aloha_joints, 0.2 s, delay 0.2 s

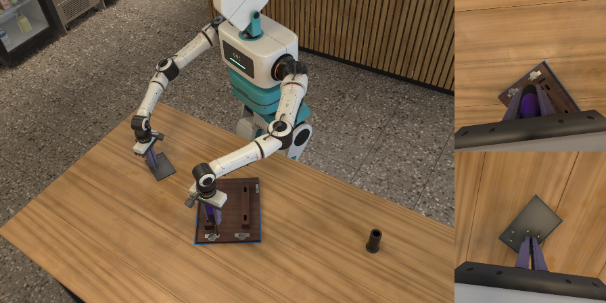R joints 72 9 -84 45 -105 80 -81, 595 -110 15, 0 0 -100, 88 47 0, 6. L joints 87 41 -88 52 -92 89 -147, 592 395 144, -1 0 -100, 38 -93 0, 31. Torso joints 356. Base. Camera 974 1223 1479, -34 -59 -74, -80 59 -10
[1.518, 0.724, -1.528, 0.907, -1.599, 1.558, -2.570, 0.25, 1.264, 0.153, -1.460, 0.784, -1.836, 1.398, -1.421, 0.05, 0.356, 0.000, 0.000, 0.000]

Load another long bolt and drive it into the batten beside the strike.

[1.518, 0.735, -1.527, 0.933, -1.599, 1.559, -2.554, 0.18, 1.256, 0.202, -1.464, 0.886, -1.841, 1.406, -1.368, 0.03, 0.356, 0.000, 0.000, 0.000]
